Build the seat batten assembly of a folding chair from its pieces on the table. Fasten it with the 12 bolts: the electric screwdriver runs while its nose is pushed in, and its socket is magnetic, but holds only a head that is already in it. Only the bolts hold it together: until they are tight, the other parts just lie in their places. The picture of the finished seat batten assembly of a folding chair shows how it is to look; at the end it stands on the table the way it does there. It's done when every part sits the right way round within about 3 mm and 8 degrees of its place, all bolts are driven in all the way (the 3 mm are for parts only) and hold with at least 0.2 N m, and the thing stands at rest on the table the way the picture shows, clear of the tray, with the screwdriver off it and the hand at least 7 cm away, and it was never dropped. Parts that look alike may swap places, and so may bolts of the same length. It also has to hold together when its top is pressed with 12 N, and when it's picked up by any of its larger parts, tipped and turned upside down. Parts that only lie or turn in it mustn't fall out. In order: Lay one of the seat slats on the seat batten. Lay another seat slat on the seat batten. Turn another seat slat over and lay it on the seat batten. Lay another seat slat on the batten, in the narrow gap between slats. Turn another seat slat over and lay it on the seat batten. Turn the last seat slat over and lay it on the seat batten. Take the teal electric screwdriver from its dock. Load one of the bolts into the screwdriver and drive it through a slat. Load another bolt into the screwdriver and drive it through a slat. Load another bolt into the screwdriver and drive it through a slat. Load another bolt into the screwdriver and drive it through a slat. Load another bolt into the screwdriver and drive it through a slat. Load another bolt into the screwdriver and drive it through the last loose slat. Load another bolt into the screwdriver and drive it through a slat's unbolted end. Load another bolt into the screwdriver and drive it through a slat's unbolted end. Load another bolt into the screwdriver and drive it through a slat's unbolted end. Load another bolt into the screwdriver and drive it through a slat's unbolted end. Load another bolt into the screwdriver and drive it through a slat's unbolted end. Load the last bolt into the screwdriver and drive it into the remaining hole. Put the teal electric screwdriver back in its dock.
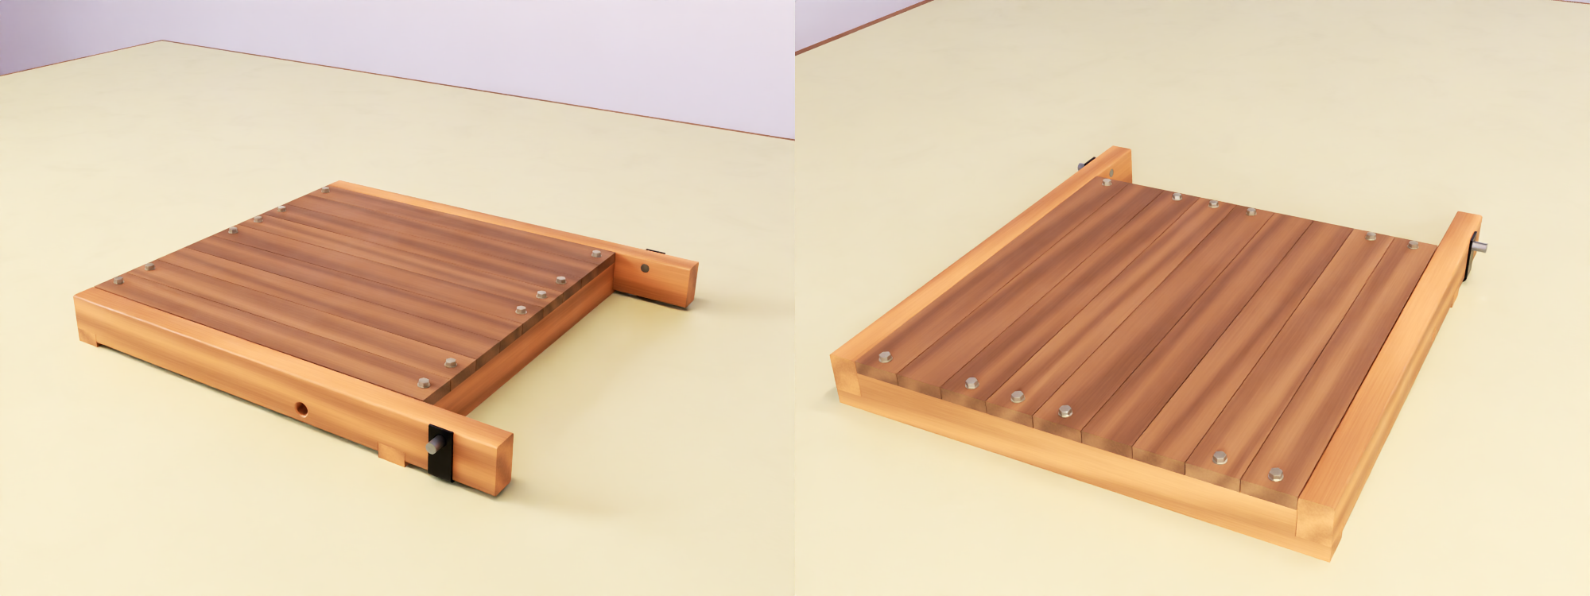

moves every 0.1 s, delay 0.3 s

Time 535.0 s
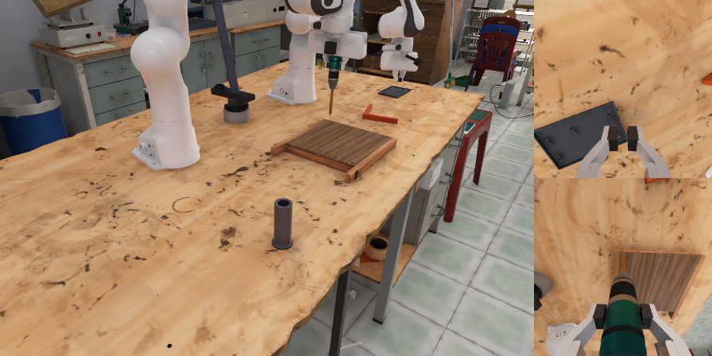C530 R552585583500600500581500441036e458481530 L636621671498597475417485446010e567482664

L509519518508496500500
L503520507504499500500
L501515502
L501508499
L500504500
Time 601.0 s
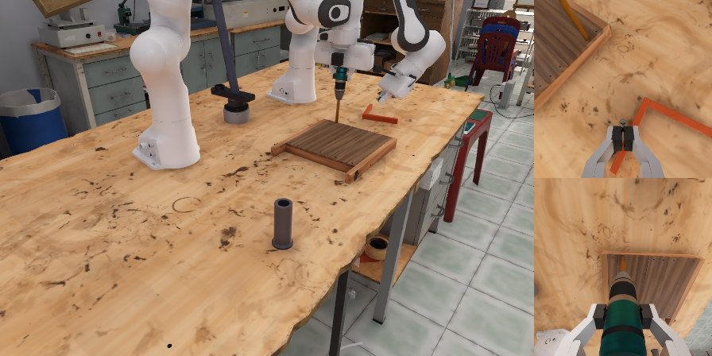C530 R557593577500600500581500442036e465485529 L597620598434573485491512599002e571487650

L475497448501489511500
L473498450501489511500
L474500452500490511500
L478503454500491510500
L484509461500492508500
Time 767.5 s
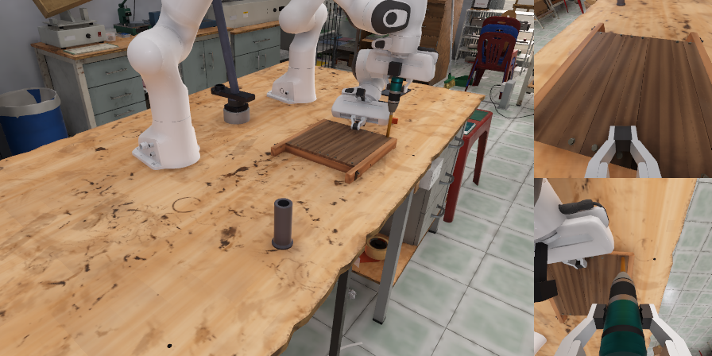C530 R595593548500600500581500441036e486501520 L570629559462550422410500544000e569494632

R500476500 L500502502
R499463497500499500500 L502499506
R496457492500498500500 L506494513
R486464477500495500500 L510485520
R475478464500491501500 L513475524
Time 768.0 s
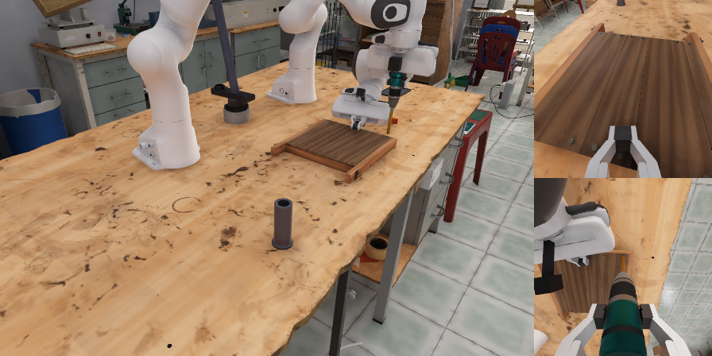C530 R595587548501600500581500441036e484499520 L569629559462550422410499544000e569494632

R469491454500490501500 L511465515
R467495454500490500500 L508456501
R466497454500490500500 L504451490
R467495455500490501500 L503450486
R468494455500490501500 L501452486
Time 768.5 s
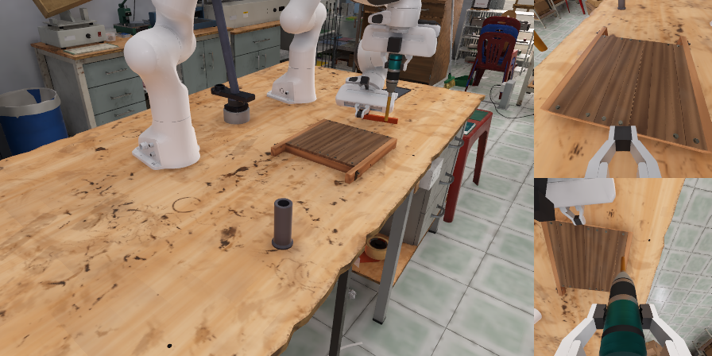C530 R586573534501600500587499451036e472489517 L574620568462550422410499543000e563486641

R469493455500490501500 L501453487
R468494455500490500500 L500460490
R467495455500490500500 L500468492
R467494456500490500500 L500478495
R468493457500490501500 L501484497
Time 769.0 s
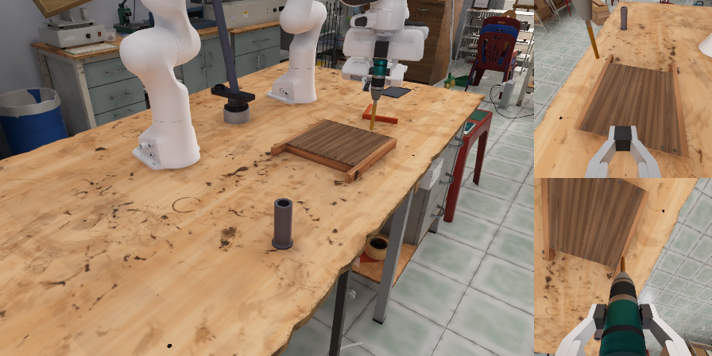C530 R569571511501600500595500469036e456480516 L576594562462550422410499543000e543477653

R469493456499490501500 L500492499
R469494454499490501500
R467495454500490500500
R465496454500490500500
R466496455500490500500
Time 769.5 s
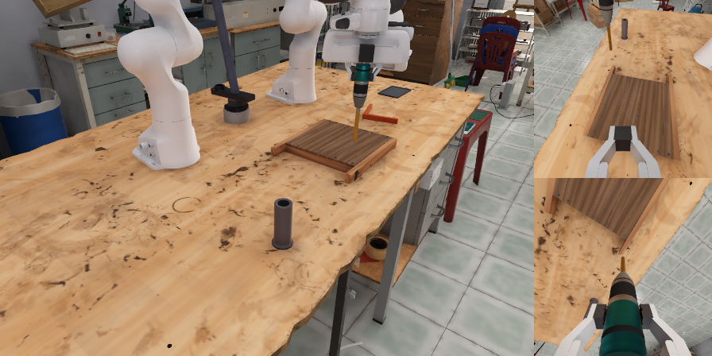C530 R553568488500600500599500488036e444476518 L576583560462550422410499544000e535475658

R468496455500490501500
R468495455500490501500
R467495455500490500500
R466495454499490500500
R467495454499490500500
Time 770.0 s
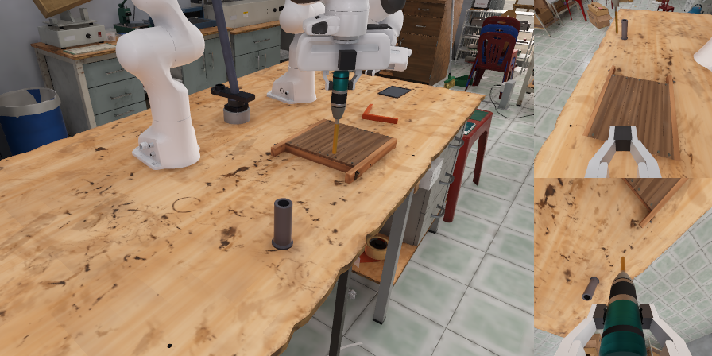C530 R535566464500600501600500508036e436475519 L576583560462550422410499544000e535475658

R469494453500490500500
R469493453500491500500
R469494454500491501500
R470496458499491501500
R476505468500493500500
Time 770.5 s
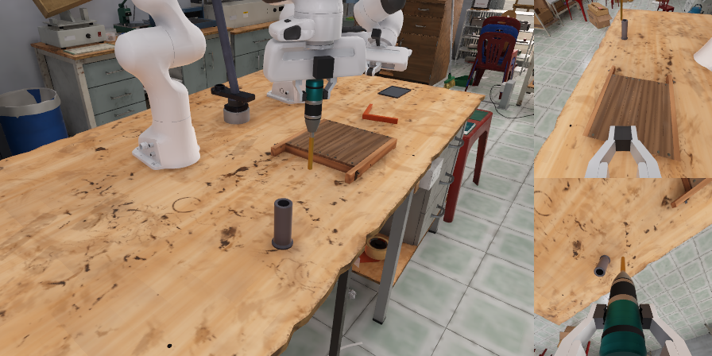C530 R518564440500600501596499527036e434475516 L576583560462550422410499544000e535475658

R484511481500496500500
R493515492
R498512498499499500500
R500507501
hold
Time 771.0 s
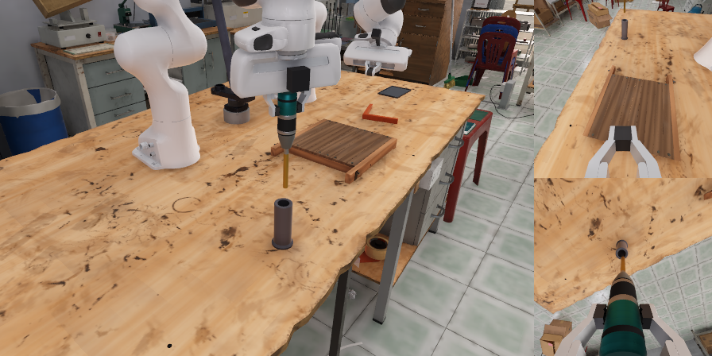C530 R505565421500600501591500540036e435476510 L576583560462550422410499544000e535475658

hold
hold
hold
hold
hold
hold
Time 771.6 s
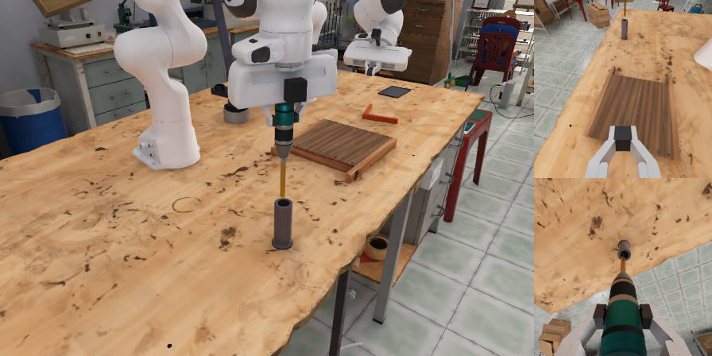C530 R504568420500600500591500541036e435476509 L576583560462550422410499544000e535475658

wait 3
R501502500
R501509501
R501516503
R501520503
R501522502
R500524501
R500527501
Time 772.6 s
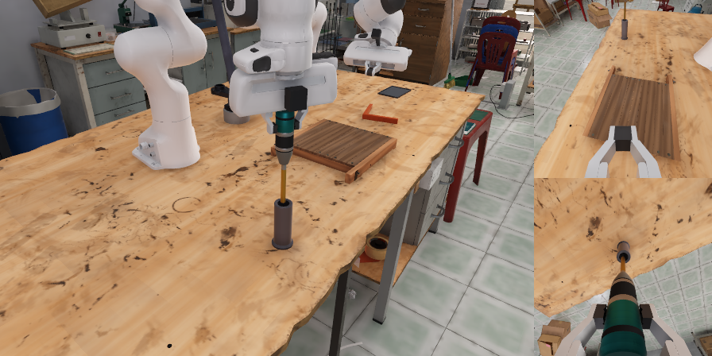C530 R505573421500600501591500541036e436476508 L576583560462550422410499544000e535475658

R500530500
R500531500
R500528500
R500522500
R499516500
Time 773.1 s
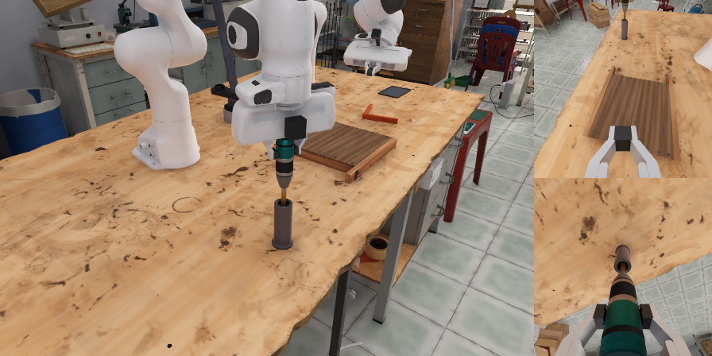C530 R505588421500600501591500541036e441478504 L576583560462550422410499544000e535475658

R499511500
R500507500
R500504500
hold
hold
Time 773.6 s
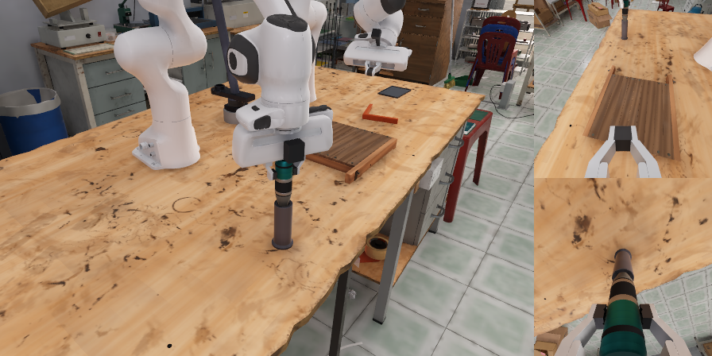C530 R505598421500600500591500541036e445480499 L576583560462550422410499544000e535475658

R500500501
hold
R500501501500500500523
hold
hold
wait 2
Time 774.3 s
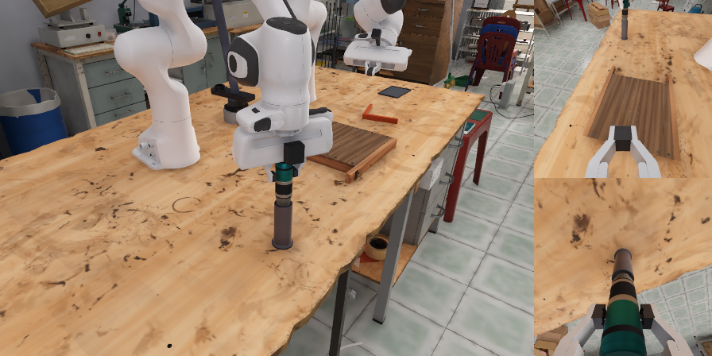C530 R505598422500600500591500541045e445480498 L576583560462550422410499544000e535475658

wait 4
R500495500
R500487500
R500477500
R499470501
R499468500
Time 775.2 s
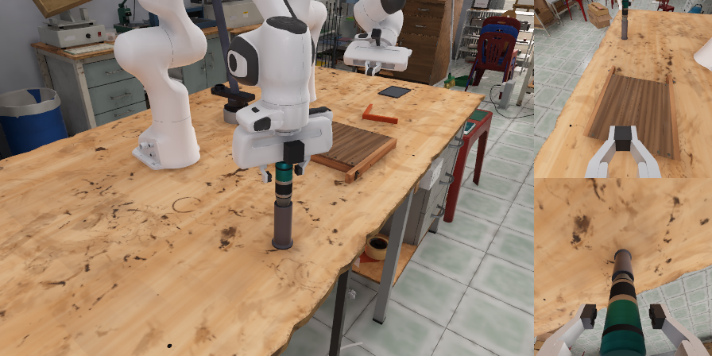C530 R505597422500600500591500541059e445480499 L576583560462550422410499544000e535475658

R500471500
R501479500
R501485500
R500493500
R500497500
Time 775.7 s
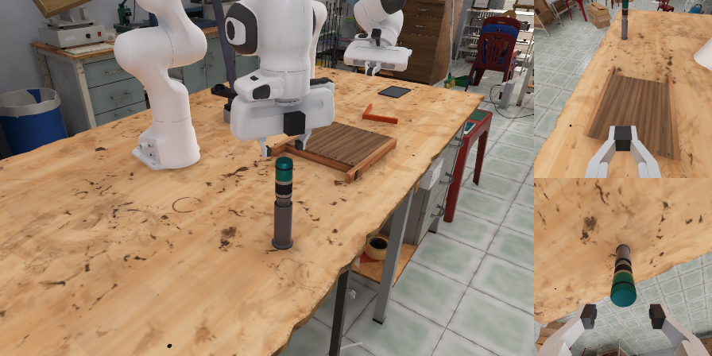C530 R505583422500600500591500541059e440477505 L576583560462550422410499544000e535475658

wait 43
L500500499500500500540
L500500499500500500540
L500500500500500500540
L500500501500500500540
L500500500500500500540
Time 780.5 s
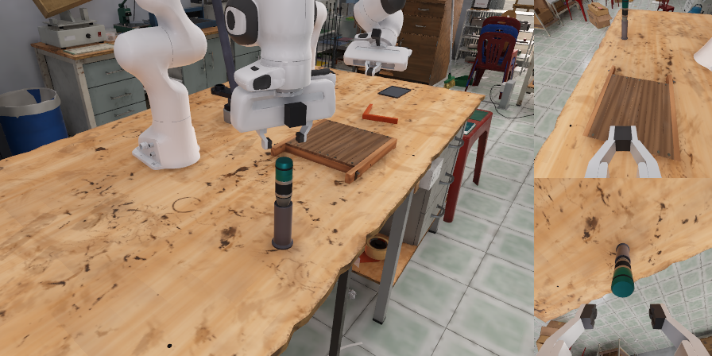C530 R505580422500600500591500541059e438477506 L576583560462550422410499544000e535475658

L500500500500500500532
hold
hold
hold
hold
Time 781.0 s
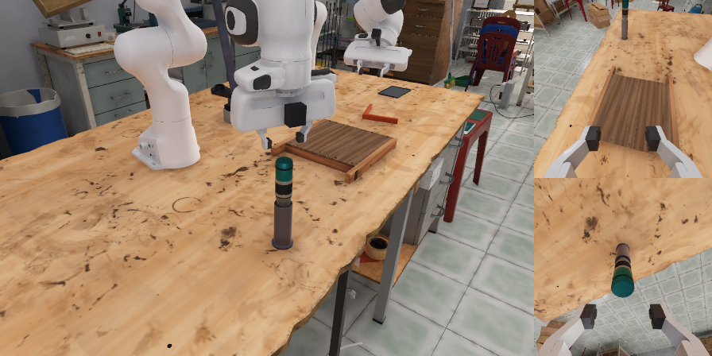C530 R505580422500600500591500541059e438477506 L576583560462550422410499544057e535475658

hold
hold
hold
hold
hold
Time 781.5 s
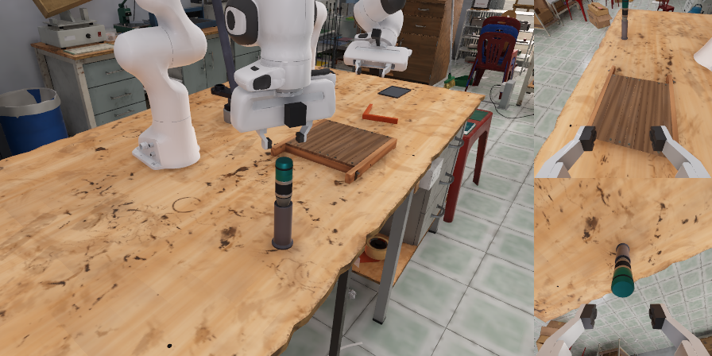C530 R505580422500600500591500541059e438477506 L576583560462550422410499544060e535475658

hold
hold
hold
hold
hold
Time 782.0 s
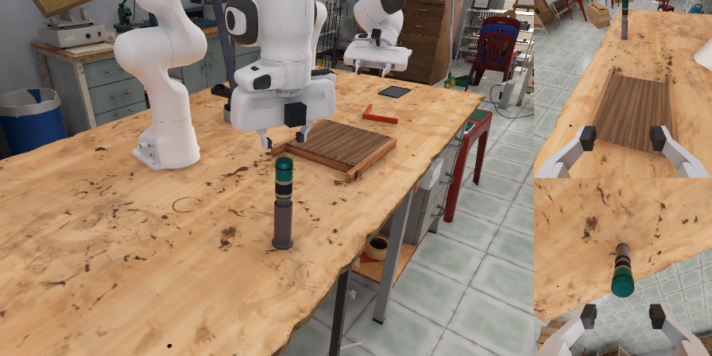C530 R505580422500600500591500541059e438477506 L576583560462550422410499544060e535475658

done
